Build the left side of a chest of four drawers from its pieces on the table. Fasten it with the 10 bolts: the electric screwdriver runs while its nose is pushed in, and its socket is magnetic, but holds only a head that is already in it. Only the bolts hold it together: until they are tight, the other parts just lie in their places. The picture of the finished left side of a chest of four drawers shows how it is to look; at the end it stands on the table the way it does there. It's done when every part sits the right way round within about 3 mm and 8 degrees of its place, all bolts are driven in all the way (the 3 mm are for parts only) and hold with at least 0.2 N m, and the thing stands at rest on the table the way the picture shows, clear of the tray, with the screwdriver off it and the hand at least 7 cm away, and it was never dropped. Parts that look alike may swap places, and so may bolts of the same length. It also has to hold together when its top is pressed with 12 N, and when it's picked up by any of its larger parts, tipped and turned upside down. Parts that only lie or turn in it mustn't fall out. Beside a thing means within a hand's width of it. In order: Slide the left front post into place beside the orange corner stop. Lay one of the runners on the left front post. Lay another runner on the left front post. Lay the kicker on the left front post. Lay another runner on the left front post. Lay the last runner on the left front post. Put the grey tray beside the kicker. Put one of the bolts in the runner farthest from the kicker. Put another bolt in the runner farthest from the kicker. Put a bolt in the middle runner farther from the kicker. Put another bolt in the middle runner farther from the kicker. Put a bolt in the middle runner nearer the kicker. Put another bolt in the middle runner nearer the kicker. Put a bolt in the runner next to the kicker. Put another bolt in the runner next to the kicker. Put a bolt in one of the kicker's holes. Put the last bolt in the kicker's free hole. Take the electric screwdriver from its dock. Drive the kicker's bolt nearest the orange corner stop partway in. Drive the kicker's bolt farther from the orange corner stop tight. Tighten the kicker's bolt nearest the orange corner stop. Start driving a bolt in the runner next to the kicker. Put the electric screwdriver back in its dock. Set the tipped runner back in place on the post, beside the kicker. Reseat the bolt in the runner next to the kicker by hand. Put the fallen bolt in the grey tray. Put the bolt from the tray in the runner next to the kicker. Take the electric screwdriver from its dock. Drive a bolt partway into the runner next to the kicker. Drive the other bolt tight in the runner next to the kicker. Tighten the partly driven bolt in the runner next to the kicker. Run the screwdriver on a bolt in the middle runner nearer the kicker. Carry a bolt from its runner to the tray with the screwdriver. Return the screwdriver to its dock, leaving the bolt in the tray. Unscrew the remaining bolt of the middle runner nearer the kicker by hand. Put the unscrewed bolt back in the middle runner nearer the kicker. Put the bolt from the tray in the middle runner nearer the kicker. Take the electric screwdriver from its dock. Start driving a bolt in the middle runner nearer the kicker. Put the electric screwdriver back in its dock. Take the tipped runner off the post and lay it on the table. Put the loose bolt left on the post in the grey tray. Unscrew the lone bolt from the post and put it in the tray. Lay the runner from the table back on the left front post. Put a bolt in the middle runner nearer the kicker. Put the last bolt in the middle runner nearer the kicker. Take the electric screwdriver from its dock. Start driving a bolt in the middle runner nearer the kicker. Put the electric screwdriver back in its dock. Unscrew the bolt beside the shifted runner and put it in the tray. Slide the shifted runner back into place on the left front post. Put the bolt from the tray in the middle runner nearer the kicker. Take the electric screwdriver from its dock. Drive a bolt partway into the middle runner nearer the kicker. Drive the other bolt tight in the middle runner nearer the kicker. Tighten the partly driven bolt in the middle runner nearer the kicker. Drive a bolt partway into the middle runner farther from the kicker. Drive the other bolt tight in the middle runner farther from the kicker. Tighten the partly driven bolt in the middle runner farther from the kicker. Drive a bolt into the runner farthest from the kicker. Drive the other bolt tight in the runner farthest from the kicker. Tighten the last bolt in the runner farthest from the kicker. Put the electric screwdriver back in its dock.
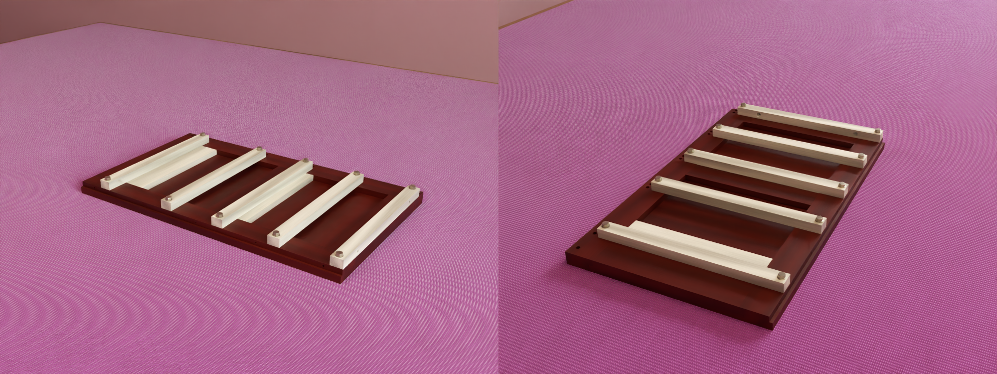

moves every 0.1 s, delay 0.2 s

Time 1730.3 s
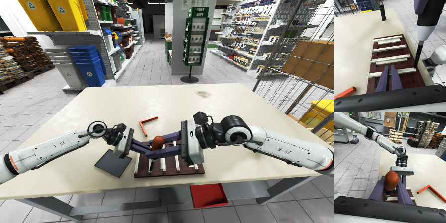C537 R484584308411545509510500600036e614567278 L482621330574567505508499400008e386567269 E496538

R499502501
R498502500
R496502501500501499500
R495501502500500498500
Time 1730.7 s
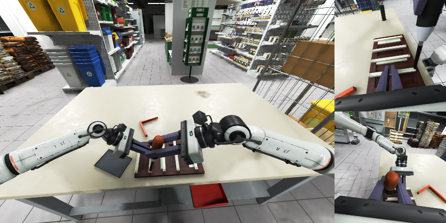C537 R484585308411545508509501600036e613567279 L482621331574567505508499400008e386567269 E496538

R494501502500500497500
R494501502500500497500
R494501502500500497500
R494502501500500497500
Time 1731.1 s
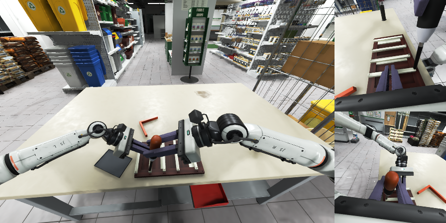C537 R482585308413548508510501600036e611567281 L482621331574567505508499400008e386567269 E496538

R494501501500501497500
R494501501500501497500
R494502501500500497500
R494502501500500497500
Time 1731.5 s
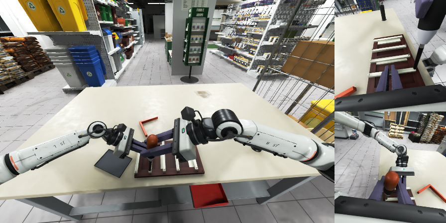C537 R480585309415553508510501599036e607565285 L482621331574567505508499400008e386567269 E496538

R495501502500500497500
R495501502500500496500
R494502502499500496500
R494502501500500496500
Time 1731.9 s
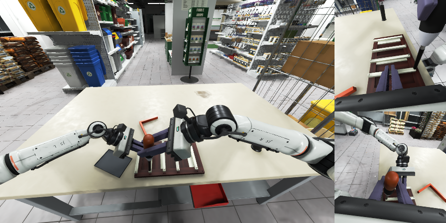C537 R478585309419557508510500599036e603564289 L482621330574567505508499400008e386567269 E496538

R495502501500500497500
R495502501500500497500
R496503501499500497500
R498503501
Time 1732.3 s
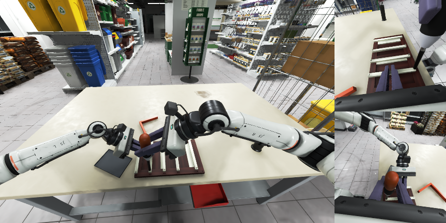C537 R475585309422562508510501599036e599563292 L482621330574567505508499400008e386567269 E496538

R500504501
R501505501
R500505500500500500500
R500505500
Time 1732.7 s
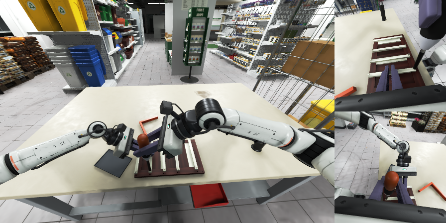C537 R475586309424564507510501599036e597562294 L482621331574567505508499400008e386567269 E496538

R500505501
hold
hold
hold
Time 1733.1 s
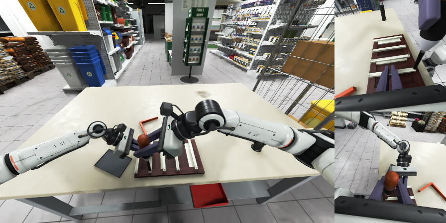C537 R475586309424564507510501599036e597562294 L482622331574567505508499400008e386567269 E496538

R500505501
hold
hold
hold
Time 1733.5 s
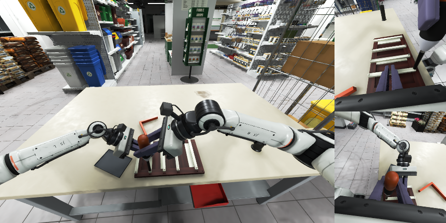C537 R475587309424564507510501599036e597562294 L482621331574567505508499400008e386567269 E496538

hold
R500505501
hold
hold
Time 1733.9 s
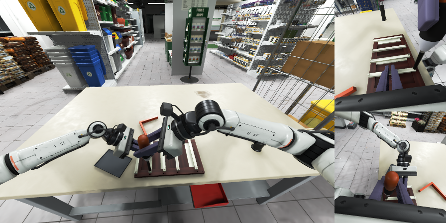C537 R475587309424564507510501599036e597562294 L482621331574567505508499400008e386567269 E496538

hold
hold
hold
hold
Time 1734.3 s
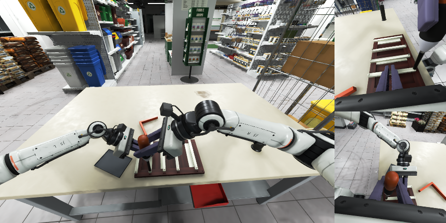C537 R475587309424564507510501599036e597563294 L482621331574567505508499400008e386567269 E496538

hold
R500505501
hold
hold
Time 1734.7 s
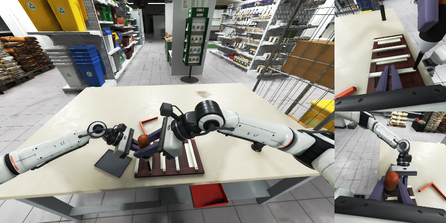C537 R475587309424564507510501599036e597563294 L482621331574567505508499400008e386567269 E496538

hold
hold
hold
hold
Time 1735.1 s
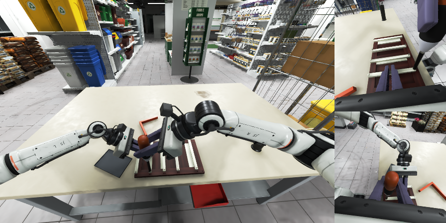C537 R474587309424564507510501599036e597563293 L482621331574567505508499400008e386567269 E496538

hold
R500505501
hold
hold
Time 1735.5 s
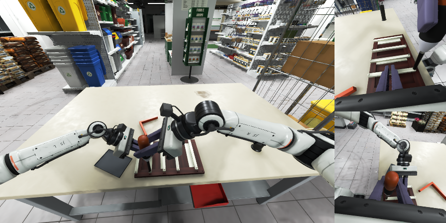C537 R474587309424564507510501599036e597563293 L482621331574567505508499400008e386567269 E496538

hold
hold
hold
hold
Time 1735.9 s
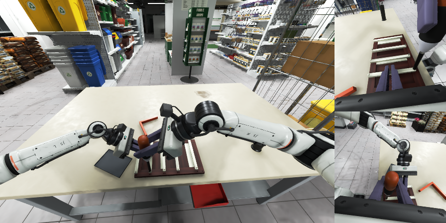C537 R474587309424564507510501599036e597563293 L482621331574567505508499400008e386567269 E496538

hold
hold
R500505500
hold
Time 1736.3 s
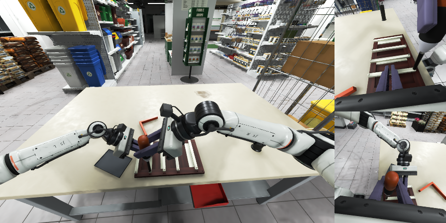C537 R474587309424564507510501599036e597563293 L482621331574567505508499400008e386567269 E496538

hold
hold
hold
hold
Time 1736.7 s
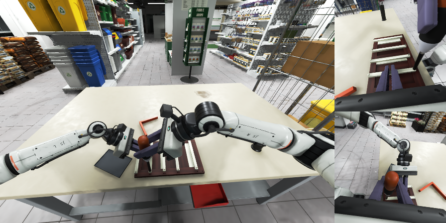C537 R474588309424564507510500599036e597563293 L482621331574567505508499400008e386567269 E496538

R500505501
hold
hold
hold
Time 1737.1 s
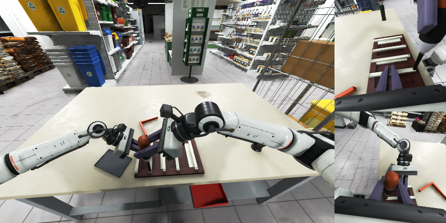C537 R475588309424564507510501599036e597563293 L482621331574567505508499400008e386567269 E496538

hold
hold
hold
hold
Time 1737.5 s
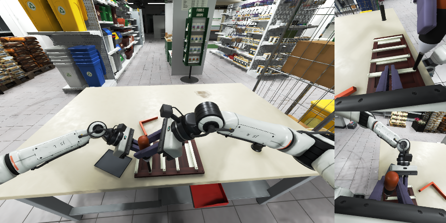C537 R475588309424564507510501599036e597563293 L482621331574567505508499400008e386567269 E496538

hold
hold
hold
hold
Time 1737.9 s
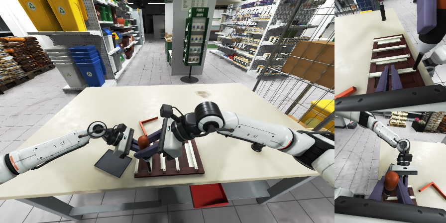C537 R475588309424564507510501599036e597563293 L482621331574567505508499400008e386567269 E496538

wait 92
R500503501
R500501501
R500499501
R500498500
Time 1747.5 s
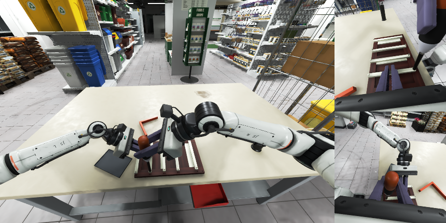C537 R475588309424564507510501599036e597563293 L482621331574567505508499400008e386567269 E496538

R500497500
R500496501
R500493501
R500490501
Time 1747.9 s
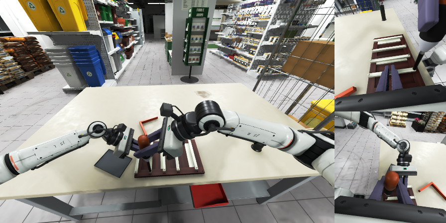C537 R475587309424564507510501599036e597563293 L482621330574567505508499400008e386567269 E496538

R501490502
R503488505500500501500
R511489514501500503500
R521493527501500505500
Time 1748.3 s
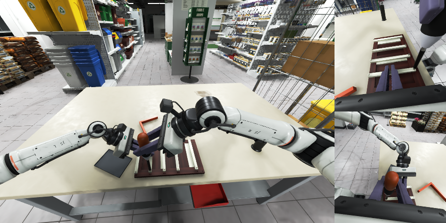C537 R475584309424564507510501599036e597561294 L482621330574567505508499400008e386567269 E496538

R528496536500500506500
R530497539500500507500
R521498541501500507500
R504498544502500507500
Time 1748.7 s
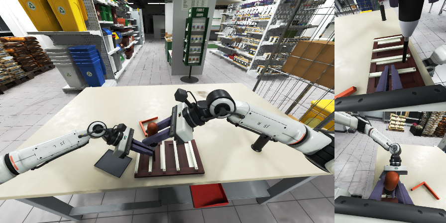C537 R483580320420559507510501599036e604561290 L482621330574567505508499400008e386567269 E496538

R489499544501500507500
R483500542501501507500
R486503533501501505500
R492507518
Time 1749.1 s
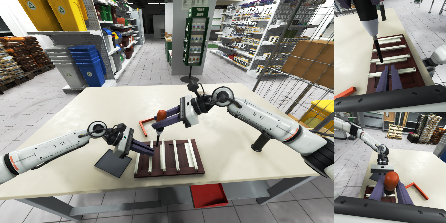C537 R486580338414550507509501600036e601565289 L482621330574567505508499400008e385567269 E496538

R497507507501501501500
R499505502
R500502500
R500501500
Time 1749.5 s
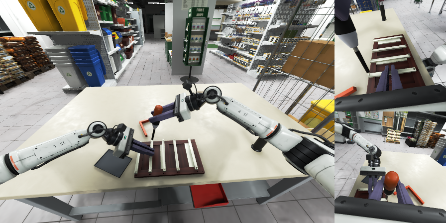C537 R482582347411546509510500599036e595568292 L482621330574567505508499400008e386567269 E496538

R500501500
hold
hold
hold
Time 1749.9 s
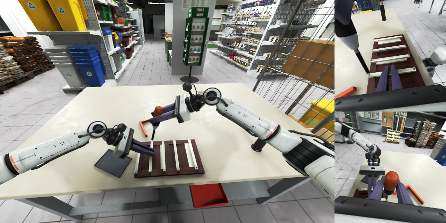C537 R482583347411545509510500599036e595568292 L482621330574567505508499400008e386567269 E496538

hold
hold
hold
hold
hold
hold
R500500500
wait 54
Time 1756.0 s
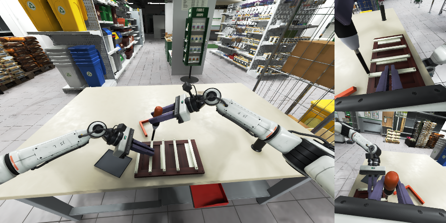C537 R482583347411545509510500599036e595569292 L482621330574567505508499400008e386567269 E496538

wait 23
R500501500
R499503500500499500500
R499504499
R500503500
R500502500
hold
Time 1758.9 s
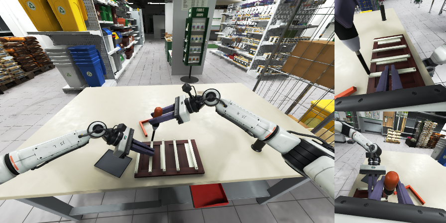C537 R482585347411545508509500600036e595569292 L482621330574567505508499400008e386567269 E496538

R500502501
R500502503
R499502502
R498502500
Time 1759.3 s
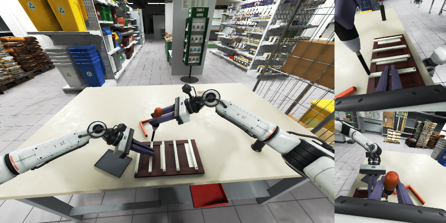C537 R482585347411545509509500600036e595569292 L482621330574567505508499400008e386567269 E496538

R497502499500500499500
R496502500500500498500
R495501501499500497500
R494501502499500497500
